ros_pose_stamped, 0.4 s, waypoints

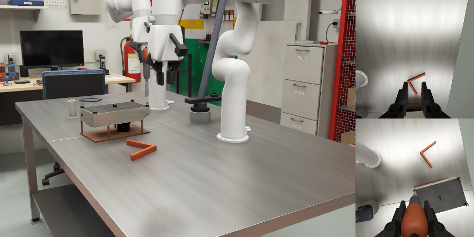R 314 79 319, 5 30 -95, 98 -17 0, 34. L 441 481 290, 0 0 -100, 100 0 0, 25. Camera 983 1499 439, -48 -84 -23, -87 50 0
right_pose: {position: {x: 0.3141, y: 0.0794, z: 0.3195}, orientation: {x: -0.757, y: -0.636, z: -0.116, w: 0.097}}
right_gripper: {position: 0.0342}
left_pose: {position: {x: 0.4414, y: 0.4811, z: 0.2905}, orientation: {x: 0.708, y: 0.706, z: 0.002, w: 0.000}}
left_gripper: {position: 0.0253}

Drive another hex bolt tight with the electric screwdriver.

right_pose: {position: {x: 0.3136, y: 0.0751, z: 0.3086}, orientation: {x: -0.756, y: -0.634, z: -0.123, w: 0.106}}
right_gripper: {position: 0.0003}
left_pose: {position: {x: 0.4413, y: 0.4812, z: 0.2905}, orientation: {x: 0.707, y: 0.707, z: 0.001, w: -0.001}}
